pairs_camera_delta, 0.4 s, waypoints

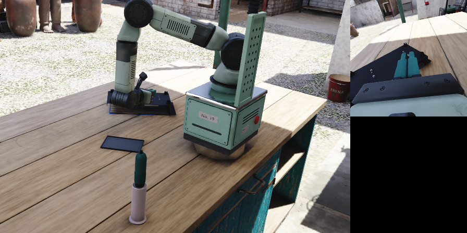R -99 -102 1689, 42 -15 89, 89 27 -37, 6. Camera 1478, 8 -91 -40

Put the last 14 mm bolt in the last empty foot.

position x=+53 y=-12 z=+35 rotation rx=+10.9 ry=+9.6 rz=-2.6 grip=-6
